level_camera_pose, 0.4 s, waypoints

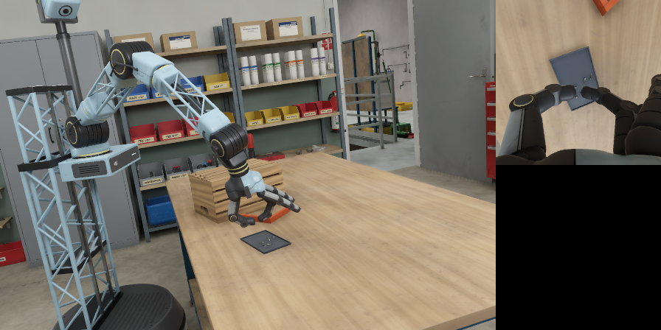R -28 420 1158, 17 96 22, 97 -20 13, 8, tips 0 -16 158, 30 124 157, 0 15 161, -30 124 157. Base. Camera 1250, -3 20 98, 99 13 0
R493605540517596522597480513008t500500500i500500500m500500500r500500500 B500500500

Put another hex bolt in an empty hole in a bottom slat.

R499611533508599511582487556008
